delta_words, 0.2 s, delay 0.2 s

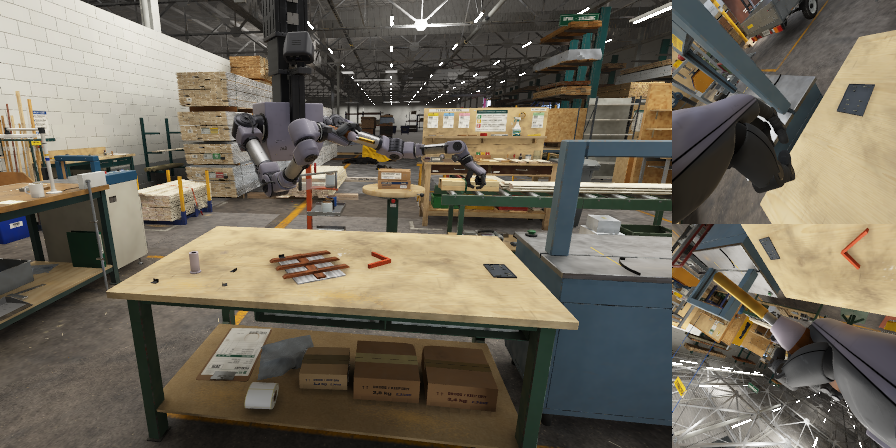R 73 -9 1343, 68 -60 43, 41 79 45, 0, tips 35 63 104, 21 37 69, 5 36 69, -11 31 64, -25 29 62. L 697 311 1836, -1 100 0, -79 -1 62, 2, tips 16 -34 108, 22 -58 110, 5 -43 74, -11 -40 66, -27 -38 59. Base. Camera 1384, 0 26 97, 100 0 0

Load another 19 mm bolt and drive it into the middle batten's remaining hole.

R up 1 tipaway 0t499503499i500507489m501510489r500510488l499509486 L near 1 tipaway 0 close 1t500500500i500500500m500500499r500500500l500500499 B580521385
